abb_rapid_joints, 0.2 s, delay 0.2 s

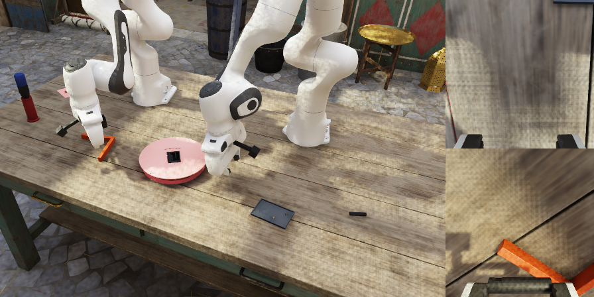R joints 16 15 -6 145 8 21 40, 514 -289 841, -1 2 -100, -61 -79 -1, 48. L joints 8 12 15 145 -19 36 -54, 439 199 844, -13 20 -97, 99 -6 -15, 57. Camera 1332 540 1603, -74 -31 -59, -40 92 2
T_ROB_R: MoveAbsJ [16.1,14.8,-6.4,144.5,7.9,21.2,40.4], vmax, fine, tool0;
T_ROB_R: g_MoveTo 47.9;
T_ROB_L: MoveAbsJ [8.4,12.2,15.3,145.2,-18.6,36.2,-53.9], vmax, fine, tool0;
T_ROB_L: g_MoveTo 57.0;

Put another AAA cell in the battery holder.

T_ROB_R: MoveAbsJ [26.9,13.2,-5.2,145.6,6.2,20.9,60.3], vmax, fine, tool0;
T_ROB_R: g_MoveTo 44.1;
T_ROB_L: MoveAbsJ [-2.0,9.0,11.4,151.0,-20.5,28.7,-80.8], vmax, fine, tool0;
